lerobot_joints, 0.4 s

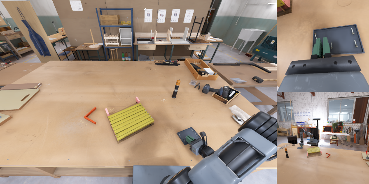R joints 61 49 131 95 64 0, 357 -188 790, 82 37 -44, 41 -91 0, 6. Torso joints 469. Base. Camera 25 167 1507, 76 1 -65, 1 -100 0
{"j1.pos": 61.1, "j2.pos": 49.5, "j3.pos": 130.8, "j4.pos": 94.8, "j5.pos": 63.9, "j6.pos": -0.3, "grip.pos": 7, "t1.pos": 469.5, "forward.pos": 0.0, "left.pos": 0.0, "turn_left.pos": 0.0}

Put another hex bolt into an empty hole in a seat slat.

{"j1.pos": 58.3, "j2.pos": 43.9, "j3.pos": 132.8, "j4.pos": 87.7, "j5.pos": 63.3, "j6.pos": 6.5, "grip.pos": 0, "t1.pos": 469.5, "forward.pos": 0.2, "left.pos": 0.0, "turn_left.pos": 0.0}
